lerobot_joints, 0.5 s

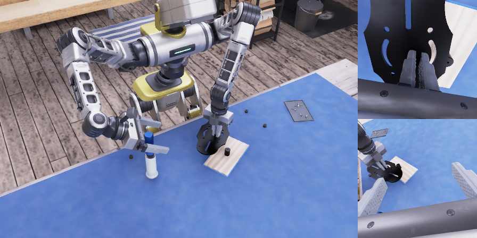R joints -28 137 -2 84 -153 -71 71, 482 -287 1086, 22 86 -47, 97 -26 0, 104. L joints 132 -9 -147 112 -42 27 4, 354 27 839, 1 -2 -100, 89 46 0, 7. Torso joints 357. Base. Camera 1171 -601 1854, -65 36 -68, 48 88 0
{"right_j1.pos": -28.4, "right_j2.pos": 136.9, "right_j3.pos": -1.9, "right_j4.pos": 84.1, "right_j5.pos": -152.6, "right_j6.pos": -71.3, "right_j7.pos": 71.0, "right_grip.pos": 95, "left_j1.pos": 131.7, "left_j2.pos": -8.9, "left_j3.pos": -147.2, "left_j4.pos": 111.9, "left_j5.pos": -42.0, "left_j6.pos": 26.9, "left_j7.pos": 4.3, "left_grip.pos": 7, "t1.pos": 357.3, "forward.pos": 0.0, "left.pos": 0.0, "turn_left.pos": 0.0}

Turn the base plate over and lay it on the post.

{"right_j1.pos": -28.4, "right_j2.pos": 136.9, "right_j3.pos": -2.0, "right_j4.pos": 84.1, "right_j5.pos": -152.6, "right_j6.pos": -71.3, "right_j7.pos": 71.0, "right_grip.pos": 95, "left_j1.pos": 130.9, "left_j2.pos": -8.6, "left_j3.pos": -146.9, "left_j4.pos": 112.1, "left_j5.pos": -43.6, "left_j6.pos": 28.2, "left_j7.pos": 5.8, "left_grip.pos": 0, "t1.pos": 357.0, "forward.pos": 0.0, "left.pos": 0.0, "turn_left.pos": 0.0}
